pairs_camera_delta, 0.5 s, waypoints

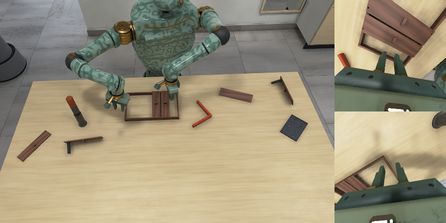R -256 -18 1329, -9 53 84, -97 -25 6, 30. L 21 -85 1414, 1 58 82, -29 -78 56, 22. Base. Camera 1190, -1 -58 -82

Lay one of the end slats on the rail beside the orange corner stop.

R: position x=-65 y=+85 z=-49 rotation rx=-1.6 ry=+7.4 rz=+44.3 grip=-4 | L: position x=+0 y=+0 z=+0 | base forward=+0 left=+0 turn_left=+0.0
